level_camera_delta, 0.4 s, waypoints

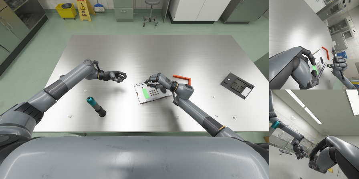R 84 523 351, -81 54 24, -44 -82 37, 3, tips 17 32 124, 25 59 125, 6 44 67, -13 42 60. L -67 531 377, 83 2 -56, -48 -49 -73, 5, tips 17 -31 108, 25 -61 109, 6 -44 74, -13 -40 66. Base. Head 0 60. Camera 647, 0 87 50, 100 0 0

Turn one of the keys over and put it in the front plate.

R515535512504479465497t502505499i499495498m500500500r500500500 L415518512543517531499t500500500i500500500m500500500r500500500 E499500
